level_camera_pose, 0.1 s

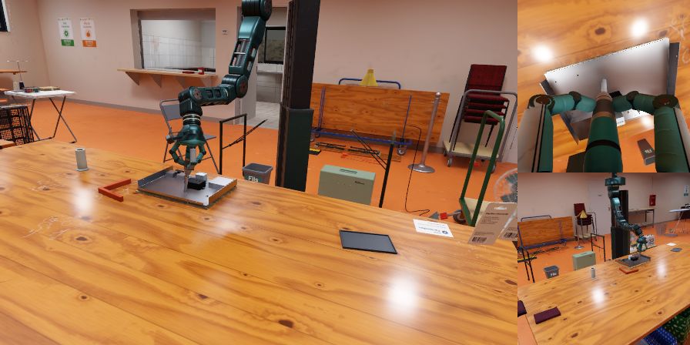R -232 378 1085, -13 99 8, -37 -12 92, 24, tips 0 -21 134, 18 11 134, -17 10 133. Base. Camera 494, 2 34 94, 100 -5 0
R442595521487599508463488592024t500500500i500500500m500500500 B500500500

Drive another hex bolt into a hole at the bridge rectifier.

R439594522497600505462494592009t500512491i485502493m514483485
